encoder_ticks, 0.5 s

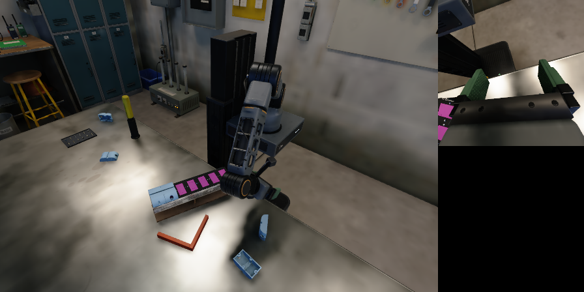R joints 70 52 86 23 94 19, 262 -339 878, 11 81 -58, 99 -14 0, 94. Torso joints 480. Base. Camera 484 -862 1476, -50 60 -62, 76 65 2
2841,2636,3022,2311,3113,2265,94,480,0,0,2048

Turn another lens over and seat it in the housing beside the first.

2894,2631,3051,2449,3033,2362,94,480,0,0,2048
